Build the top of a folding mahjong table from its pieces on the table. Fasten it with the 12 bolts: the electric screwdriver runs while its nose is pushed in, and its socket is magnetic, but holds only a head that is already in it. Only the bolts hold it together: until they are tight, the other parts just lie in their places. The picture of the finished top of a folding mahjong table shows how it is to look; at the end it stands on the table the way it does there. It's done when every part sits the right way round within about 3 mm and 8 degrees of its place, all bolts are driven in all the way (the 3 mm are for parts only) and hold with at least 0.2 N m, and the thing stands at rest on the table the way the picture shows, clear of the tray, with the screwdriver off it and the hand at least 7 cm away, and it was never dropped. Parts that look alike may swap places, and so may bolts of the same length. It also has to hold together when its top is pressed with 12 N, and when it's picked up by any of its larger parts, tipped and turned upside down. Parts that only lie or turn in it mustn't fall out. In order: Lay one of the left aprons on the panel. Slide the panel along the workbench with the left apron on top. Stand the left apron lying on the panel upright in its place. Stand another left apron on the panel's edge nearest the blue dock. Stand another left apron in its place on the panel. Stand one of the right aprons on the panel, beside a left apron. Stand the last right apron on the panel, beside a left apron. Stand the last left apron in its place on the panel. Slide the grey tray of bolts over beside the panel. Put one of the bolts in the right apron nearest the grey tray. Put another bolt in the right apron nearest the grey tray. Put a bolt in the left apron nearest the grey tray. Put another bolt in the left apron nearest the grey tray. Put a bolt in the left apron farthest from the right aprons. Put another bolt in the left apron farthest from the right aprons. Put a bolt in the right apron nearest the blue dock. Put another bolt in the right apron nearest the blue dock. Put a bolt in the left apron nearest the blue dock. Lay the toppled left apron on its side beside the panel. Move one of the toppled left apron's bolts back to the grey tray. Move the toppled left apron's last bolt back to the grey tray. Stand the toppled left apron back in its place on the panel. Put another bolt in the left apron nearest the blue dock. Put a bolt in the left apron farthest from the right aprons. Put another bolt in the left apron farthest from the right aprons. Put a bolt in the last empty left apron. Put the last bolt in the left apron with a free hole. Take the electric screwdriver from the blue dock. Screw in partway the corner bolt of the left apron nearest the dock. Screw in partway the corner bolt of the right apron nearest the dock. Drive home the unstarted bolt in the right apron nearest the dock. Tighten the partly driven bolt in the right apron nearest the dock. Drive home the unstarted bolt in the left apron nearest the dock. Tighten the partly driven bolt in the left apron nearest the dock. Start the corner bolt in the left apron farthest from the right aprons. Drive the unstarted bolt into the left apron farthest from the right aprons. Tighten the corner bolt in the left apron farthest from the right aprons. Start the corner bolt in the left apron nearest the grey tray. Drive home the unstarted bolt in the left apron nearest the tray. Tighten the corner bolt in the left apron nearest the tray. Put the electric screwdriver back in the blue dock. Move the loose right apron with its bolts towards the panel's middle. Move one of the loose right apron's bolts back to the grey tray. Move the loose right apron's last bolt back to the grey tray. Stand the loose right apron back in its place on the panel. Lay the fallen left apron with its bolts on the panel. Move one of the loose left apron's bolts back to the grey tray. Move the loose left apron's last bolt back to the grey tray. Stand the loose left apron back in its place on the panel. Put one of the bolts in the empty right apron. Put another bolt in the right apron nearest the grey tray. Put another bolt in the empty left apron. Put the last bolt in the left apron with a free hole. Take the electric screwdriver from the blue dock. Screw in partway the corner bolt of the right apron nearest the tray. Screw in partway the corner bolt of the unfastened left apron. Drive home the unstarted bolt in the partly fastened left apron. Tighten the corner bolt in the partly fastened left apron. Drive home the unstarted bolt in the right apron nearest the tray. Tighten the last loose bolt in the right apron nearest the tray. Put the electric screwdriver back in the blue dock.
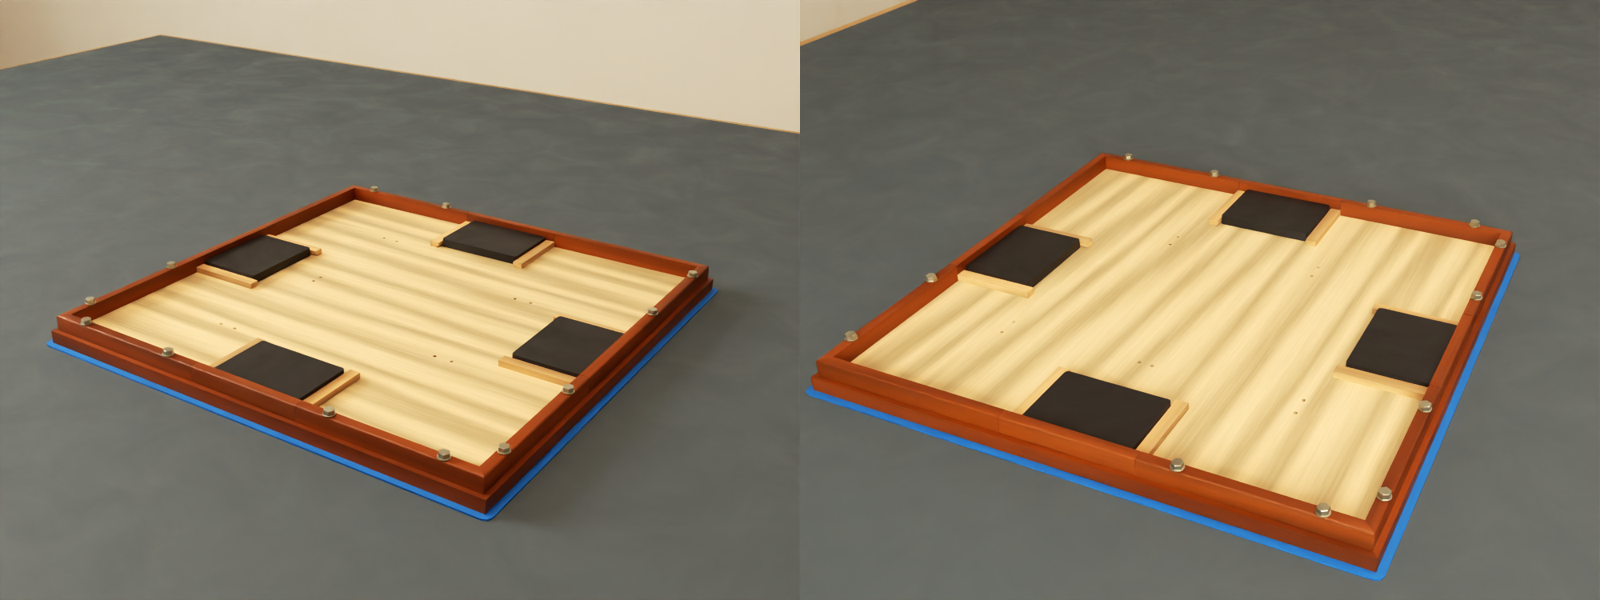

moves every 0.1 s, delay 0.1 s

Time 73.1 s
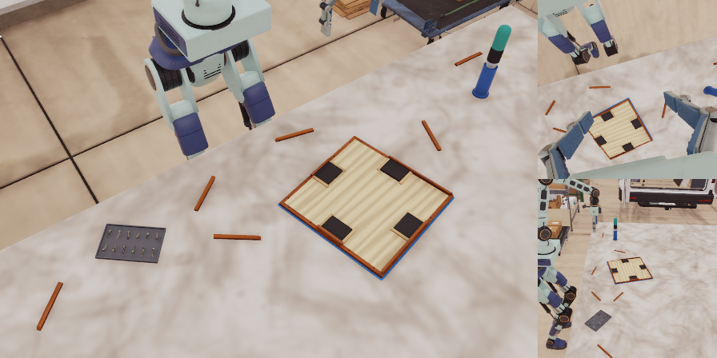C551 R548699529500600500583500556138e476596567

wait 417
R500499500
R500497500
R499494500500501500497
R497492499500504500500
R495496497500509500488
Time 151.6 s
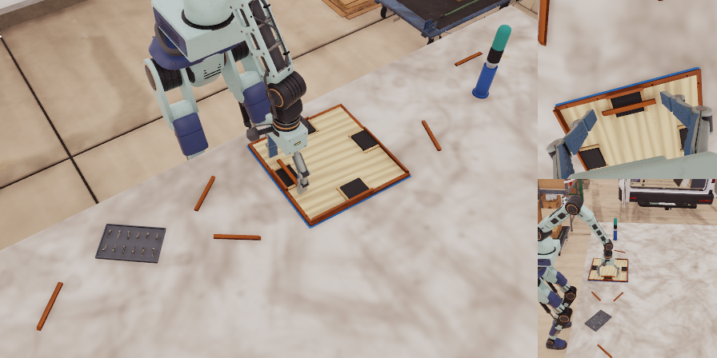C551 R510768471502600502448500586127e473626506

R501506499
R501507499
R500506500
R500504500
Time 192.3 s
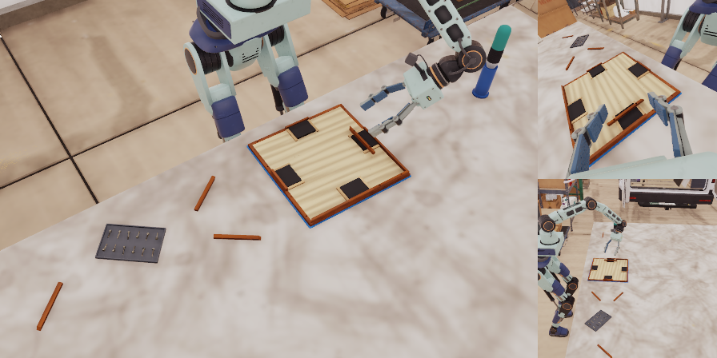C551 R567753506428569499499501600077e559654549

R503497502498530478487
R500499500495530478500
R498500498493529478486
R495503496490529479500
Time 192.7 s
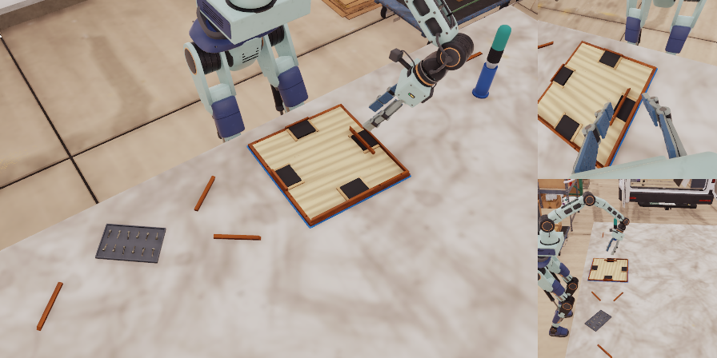C551 R567753506458589519541500591053e545638542

R492505494488529480487
R490510492486528482500
R489514490486527485494
R490518491487523488500
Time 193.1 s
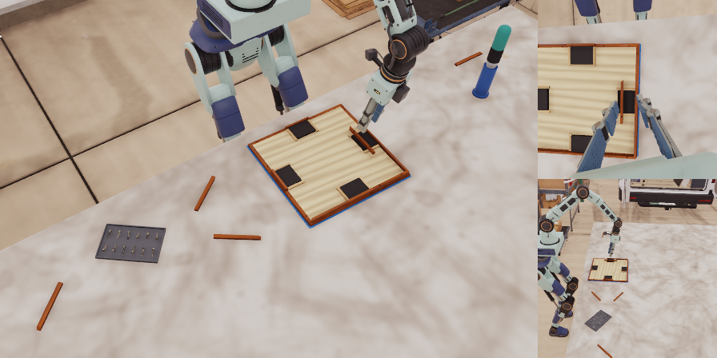C551 R563757503491599511576500565034e533624544

R492519493489517492500
R494515495493510496500
R497510497497504498500
R499505499499501499500
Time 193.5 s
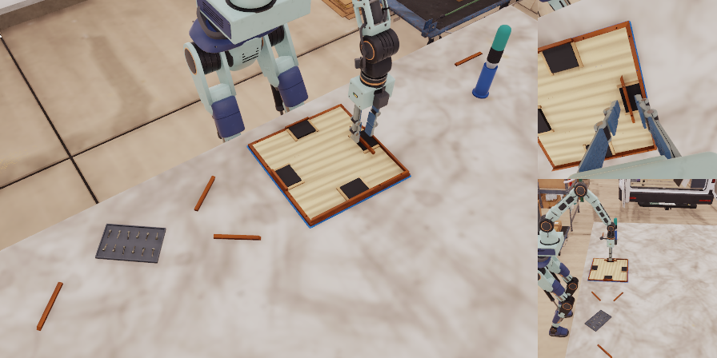C551 R561763501500600500586500551035e531623544

hold
hold
hold
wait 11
R500501500500500500491
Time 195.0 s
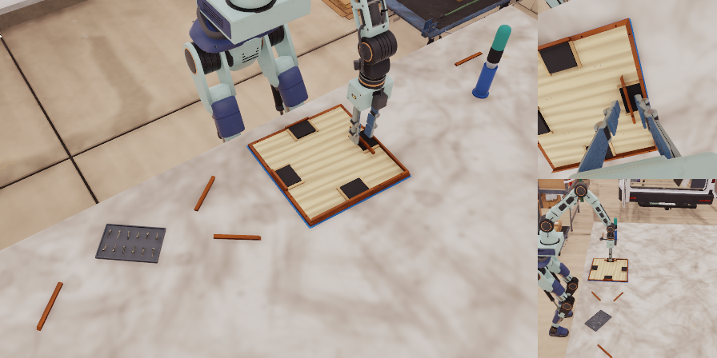C551 R561764501500600500586500551035e531623544

R501503501
R501504501500500500483
R501506501
R500506501500500500497
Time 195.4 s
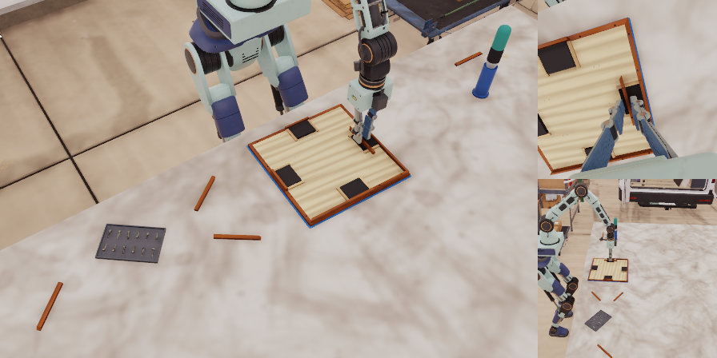C551 R561765501500600500586500551016e532624544

R500505501
R500503500
hold
hold
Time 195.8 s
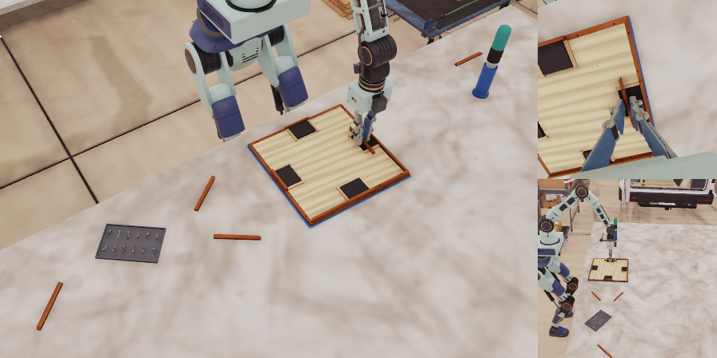C551 R561767501500600500586500551013e533625543

hold
hold
R500500500500500500487
hold
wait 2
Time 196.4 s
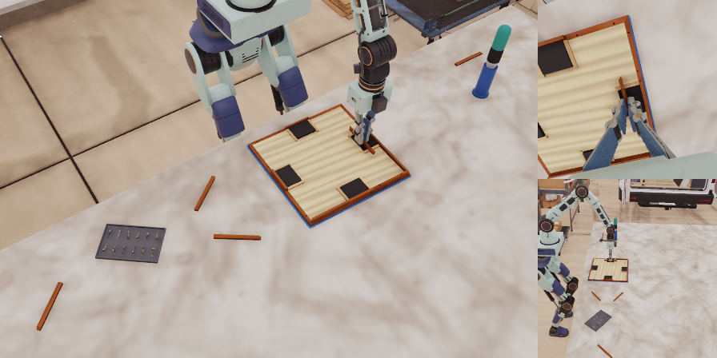C551 R561767501500600500586500551005e533625543

hold
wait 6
R500498500
R500495501
R499490503
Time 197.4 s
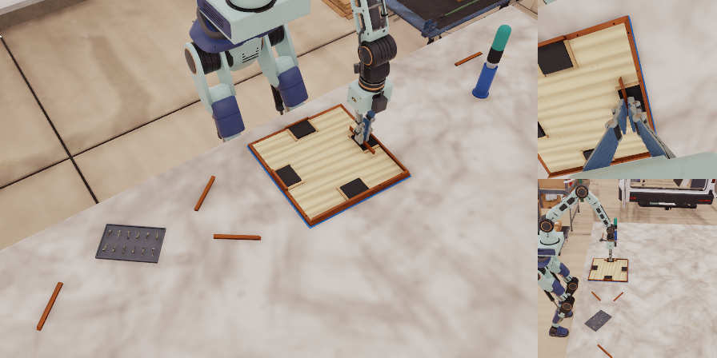C551 R561766501500600500586500551005e532625543

R499486506
R499484514
R497487524
R496491534
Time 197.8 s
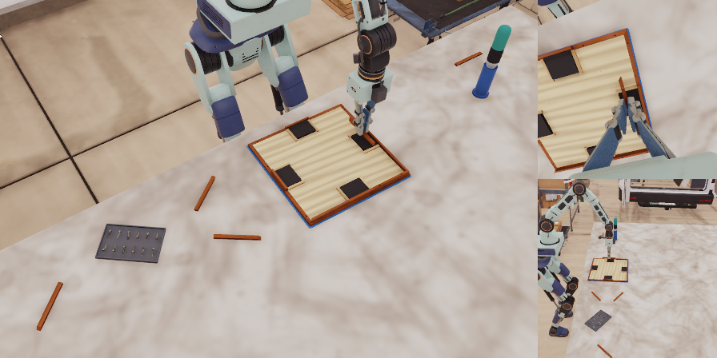C551 R560760507500600500586500551005e530619549

R495497539
R495503539
R496508533
R497512523
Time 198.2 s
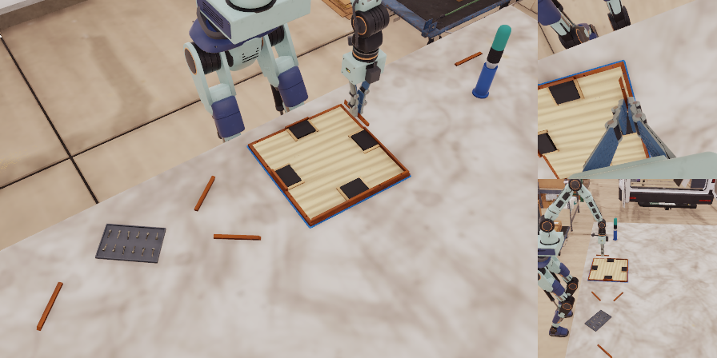C551 R558761523500600500586500551005e530614556

R498512514
R499510507
R500506502
hold
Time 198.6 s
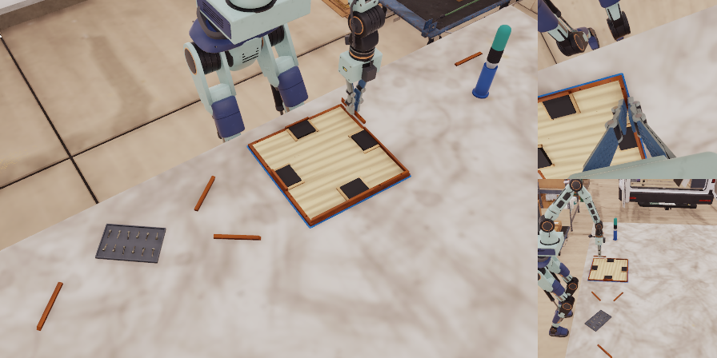C551 R557765527500600500586500551005e532616556

hold
R500500500
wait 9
R500502500
R500504499
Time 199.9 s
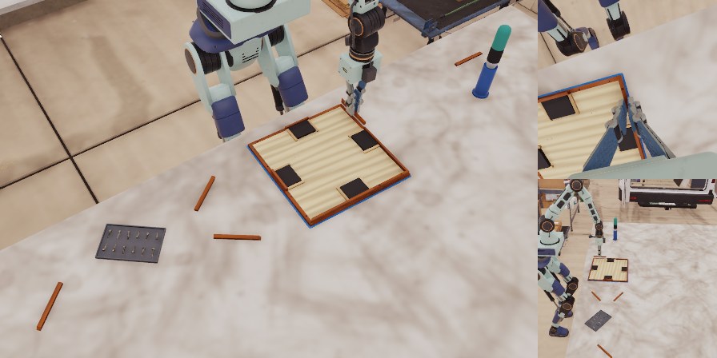C551 R557766527500600500586500551005e532616556

R500506499
R499507498
R498505498
R499503498
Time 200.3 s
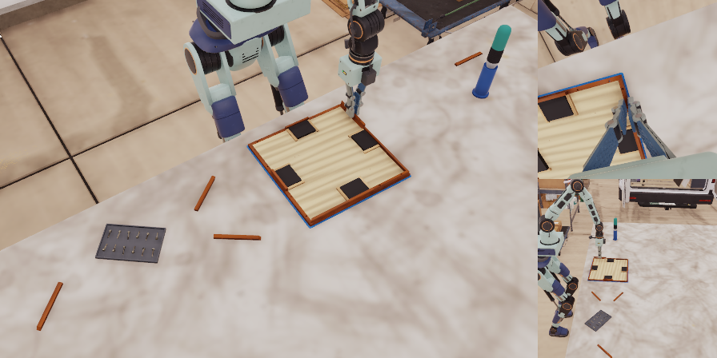C551 R557768527500600500586500551005e533618554

hold
R500501499
hold
hold
R500500500
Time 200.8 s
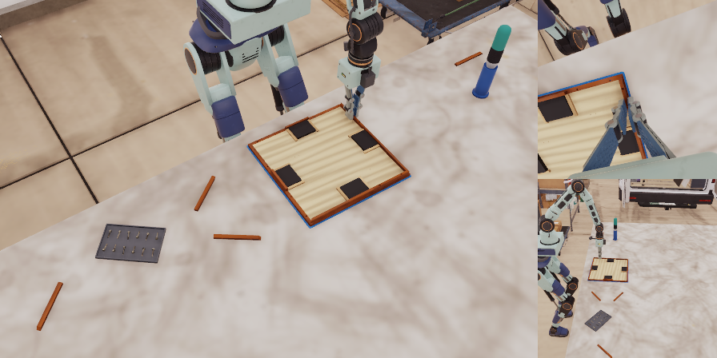C551 R557769526500600500586500551005e533618553

hold
R500500500500500500514
R500500500500500500507
hold
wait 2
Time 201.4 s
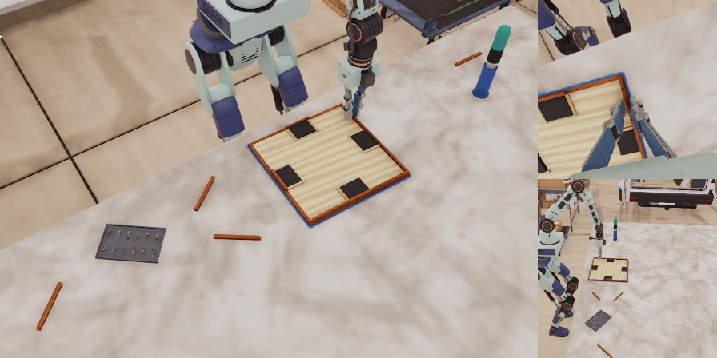C551 R557769526500600500586500551013e533618553

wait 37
R500498500
R500495500
R502490502500499500500
R505486505500498500504
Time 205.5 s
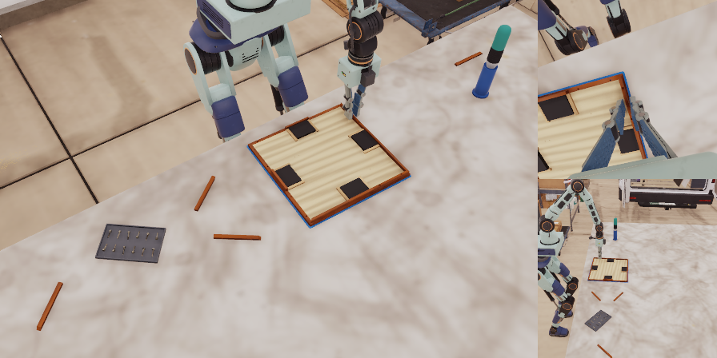C551 R557767526500600500586500552013e532617555

R512485512500494500500
R521486519500491500503
R529489527500487501500
R535492531500485500500
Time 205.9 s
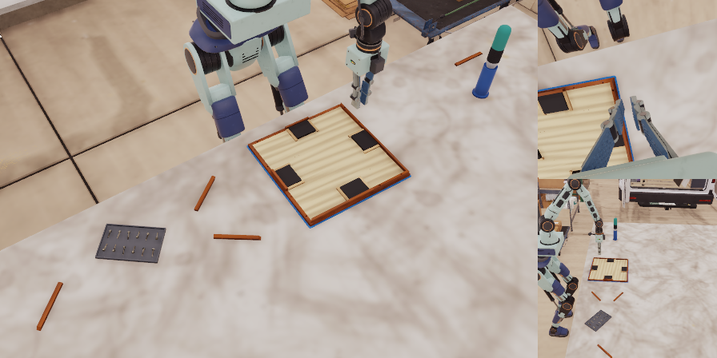C551 R564761532500600500580500560016e532614560

R539495533500483500500
R539497532500483500503
R540498533500482500500
R540498532500482500500
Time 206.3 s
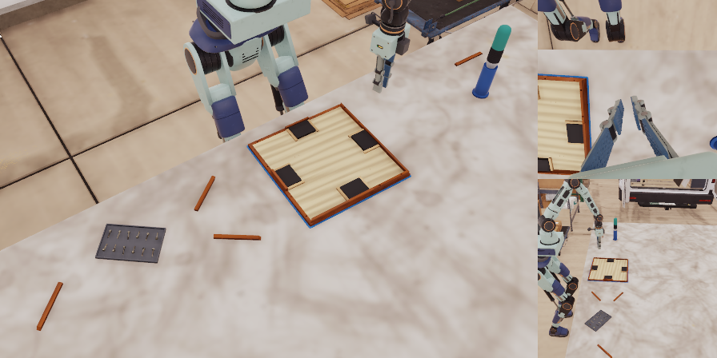C551 R582759549500600500559500580019e539615570

R540498531500482500500
R540499530501482500504
R540499530501482499500
R541499529500481499500
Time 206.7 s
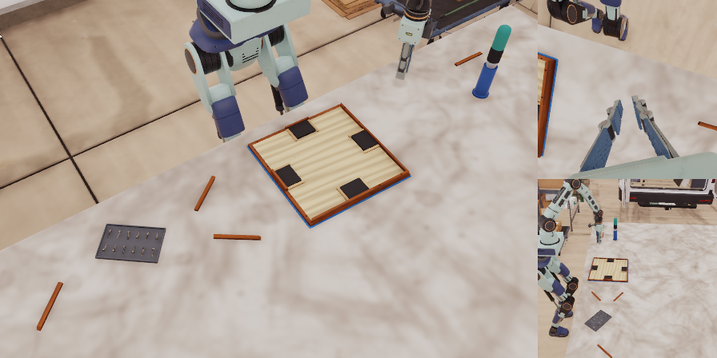C551 R600758562499600500535500594023e546619575

R542500529500480499500
R544502528500480499504
R543502526500480500500
R544502526500479500500
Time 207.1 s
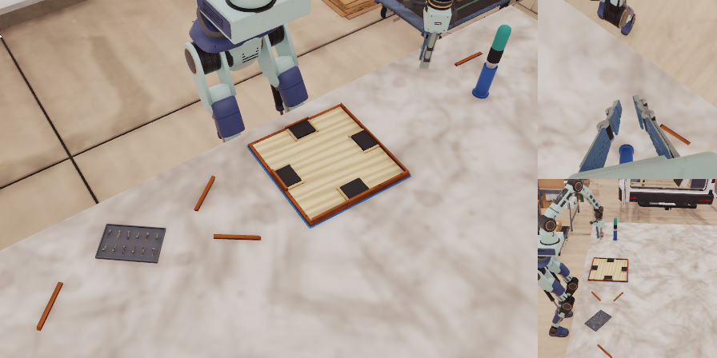C551 R618759575499600500506500600027e555628579

R544502524500479499500
R545503524501479499505
R545505522501479499500
R545506519500478499500
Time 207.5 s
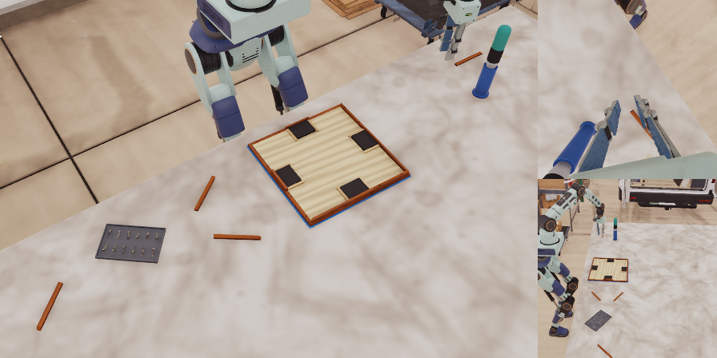C551 R637760585499600500474499596032e565642582

R542509518500479499500
R538512516500482499500
R528515510500487499500
R517516506500492498504
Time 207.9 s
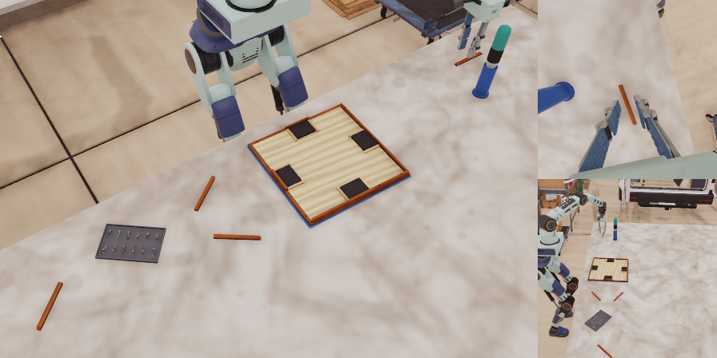C551 R653765592498600500449499586032e573661586

R508513503500496498500
R503509501
R501504500
hold
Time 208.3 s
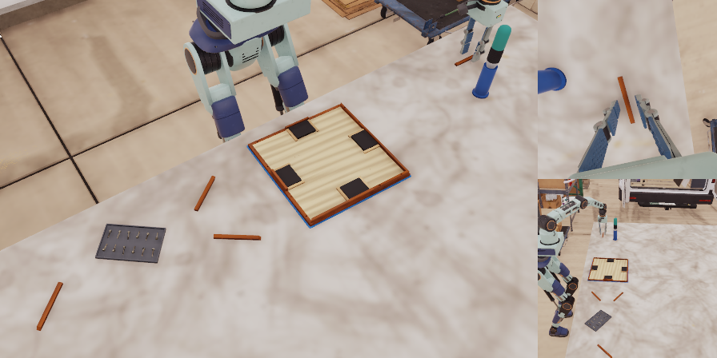C551 R655769593500600500446500584036e574665587

hold
hold
R500500500500500500503
R500500500500500500503
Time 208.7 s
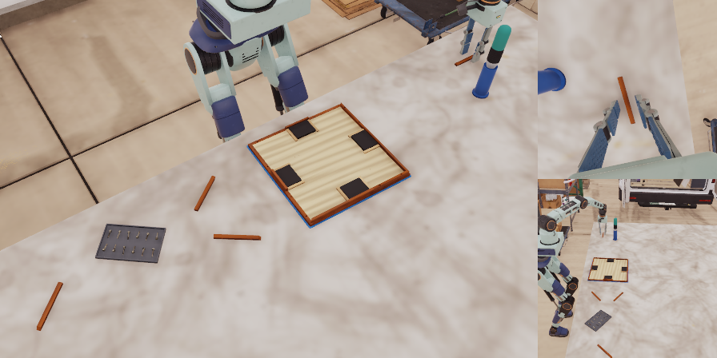C551 R655769592500600500446500584039e574665586

R500500500500500500495
hold
hold
hold
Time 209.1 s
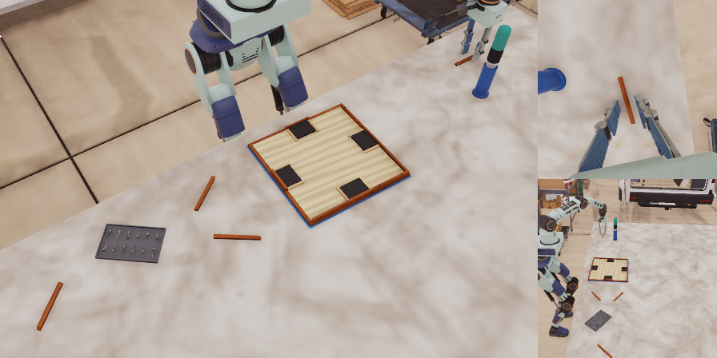C551 R655769592500600500446500584034e574665586

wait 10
R500500500500500500495
R501501500
R501502500500500500487
R501504500
